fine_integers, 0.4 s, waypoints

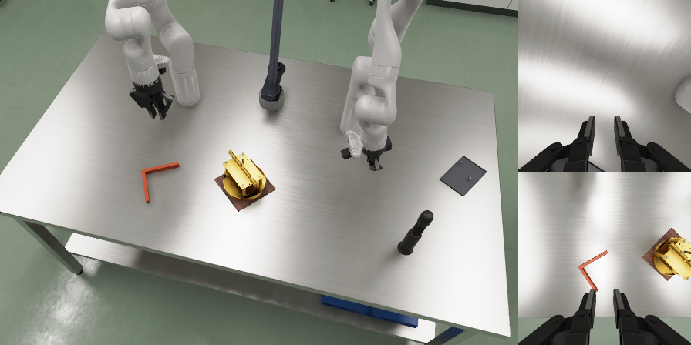R 400 -260 301, 0 0 -100, 0 100 0, 22. L 285 403 115, -20 15 -97, -91 -40 13, 25. Camera 1139 257 1235, -54 -15 -83, -25 97 -1
39978,-25963,30095,-53,-31399,-31,2228,28472,40289,11524,-25877,17134,3927,2456

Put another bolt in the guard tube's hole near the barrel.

39969,-25962,30109,-55,-31393,-14,2229,23220,55954,9362,-28867,11324,2463,2456
